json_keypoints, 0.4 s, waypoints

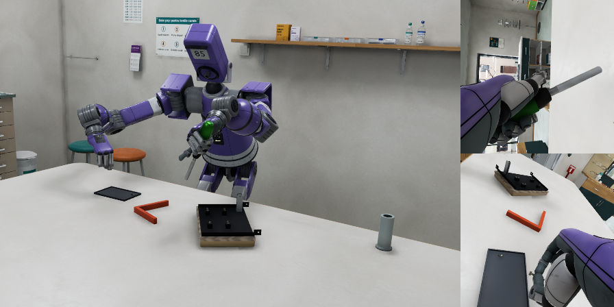R 602 -222 854, -8 3 -100, 60 80 -2, 0, tips 17 40 106, 19 53 108, 6 44 68, -10 42 60. L 823 252 1003, 58 46 -67, -69 72 -9, 0, tips 66 -95 79, 21 -31 72, 5 -28 60, -10 -25 54. Base. Camera 2004 725 1324, -92 -31 -23, -33 94 4
{"right": {"points": [611.8, -226.3, 974.0, 596.5, -230.5, 854.7, 608.5, -214.5, 854.2], "thumb": [17.4, 39.8, 105.9], "index": [19.0, 53.0, 107.5], "middle": [6.3, 43.6, 67.9], "ring": [-10.0, 41.5, 60.4]}, "left": {"points": [753.4, 196.4, 1083.6, 816.0, 259.2, 1002.1, 829.8, 244.8, 1004.0], "thumb": [65.8, -95.1, 78.9], "index": [21.1, -30.8, 72.4], "middle": [5.0, -27.8, 60.5], "ring": [-10.4, -25.3, 54.1]}, "base": [0.0, 0.0, 0.000]}

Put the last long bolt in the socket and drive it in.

{"right": {"points": [637.4, -208.9, 1013.4, 606.2, -196.4, 897.8, 624.2, -188.1, 895.5], "thumb": [17.5, 40.4, 105.6], "index": [19.1, 51.8, 106.7], "middle": [6.3, 43.8, 68.2], "ring": [-10.0, 41.9, 59.7]}, "left": {"points": [738.5, 153.7, 1090.9, 791.6, 180.5, 986.2, 804.8, 166.3, 991.2], "thumb": [64.7, -95.5, 79.8], "index": [21.1, -31.4, 67.1], "middle": [5.1, -31.6, 58.7], "ring": [-11.4, -28.9, 50.5]}, "base": [0.0, -0.1, 0.000]}
